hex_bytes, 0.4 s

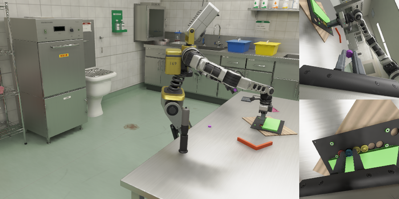R 732 649 1568, 1 100 0, 52 -1 85, 20. L 643 534 1903, -5 0 -100, -51 -86 3, 18. Base. Camera 1443, 1 31 95, 100 -2 0

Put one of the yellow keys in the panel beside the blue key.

8047FD82F800800800D6B800800800800800800DCA800800800
